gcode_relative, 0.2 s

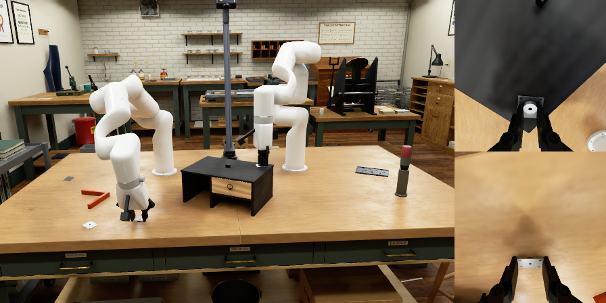R 591 -356 29, -34 4 -94, -14 -99 0, 36. L 411 115 166, 0 0 -100, -98 -18 0, 19. Camera 1756 -84 585, -96 4 -27, 5 100 -1

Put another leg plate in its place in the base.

T1 G91 G1 X0.0 Y0.0 Z0.0 A0.0 B0.0 C0.0 S0.0
T2 G91 G1 X-0.3 Y0.3 Z1.6 A-0.4 B0.1 C0.3 S33.3
